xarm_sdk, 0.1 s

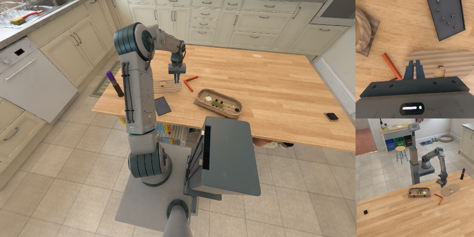R 56 -567 98, 1 8 -100, 96 27 3, 6. Base. Head -80 58. Camera -65 82 666, 9 -52 -85, -99 -17 0
arm.set_servo_cartesian([56.4, -567.0, 98.1, 178.2, -4.5, 105.6])
arm.set_gripper_position(47)
base.move(0.0, 0.0, 0.0)
head.move(-80.1, 58.1)

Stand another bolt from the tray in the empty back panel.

arm.set_servo_cartesian([37.7, -604.0, 77.4, 177.7, 8.1, 106.5])
arm.set_gripper_position(2)
base.move(0.1, 0.0, 0.0)
head.move(-79.9, 58.1)
